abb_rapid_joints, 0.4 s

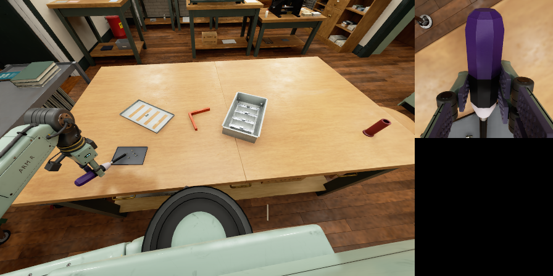R joints -103 98 91 107 -92 -96 29, 501 391 827, -15 9 -98, 53 85 0, 30. Torso joints 621. Base. Head -8 54. Camera 229 -10 1341, 58 -8 -81, -14 -99 0
MoveAbsJ [-103.5,97.5,91.1,107.4,-91.9,-95.6,28.7], vmax, fine, tool0;
g_MoveTo 30.1;
Set_torso [620.6];
Set_base [0.0,0.0,0.0];
Set_head [-7.9,53.9];

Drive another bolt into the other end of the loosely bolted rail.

MoveAbsJ [-98.7,97.1,90.9,104.6,-91.2,-96.1,32.3], vmax, fine, tool0;
g_MoveTo 0.0;
Set_base [0.0,-0.1,0.0];
